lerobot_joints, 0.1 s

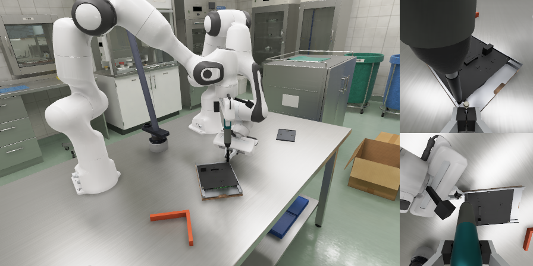R joints 29 9 24 125 -6 47 11, 399 77 225, 0 0 -100, 70 -71 0, 31. L joints 21 23 2 152 120 57 5, 384 106 41, 15 -86 -50, -99 -17 0, 2. Camera 964 -655 585, -64 65 -41, 73 69 -5
{"right_j1.pos": 28.9, "right_j2.pos": 9.4, "right_j3.pos": 23.8, "right_j4.pos": 124.6, "right_j5.pos": -5.6, "right_j6.pos": 46.8, "right_j7.pos": 11.1, "right_grip.pos": 39, "left_j1.pos": 20.6, "left_j2.pos": 22.6, "left_j3.pos": 1.8, "left_j4.pos": 151.9, "left_j5.pos": 119.7, "left_j6.pos": 56.7, "left_j7.pos": 5.0, "left_grip.pos": 2}

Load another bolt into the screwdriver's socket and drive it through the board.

{"right_j1.pos": 28.9, "right_j2.pos": 9.6, "right_j3.pos": 23.8, "right_j4.pos": 124.9, "right_j5.pos": -5.7, "right_j6.pos": 46.4, "right_j7.pos": 11.1, "right_grip.pos": 0, "left_j1.pos": 20.6, "left_j2.pos": 22.7, "left_j3.pos": 1.8, "left_j4.pos": 151.9, "left_j5.pos": 119.7, "left_j6.pos": 56.7, "left_j7.pos": 4.9, "left_grip.pos": 0}
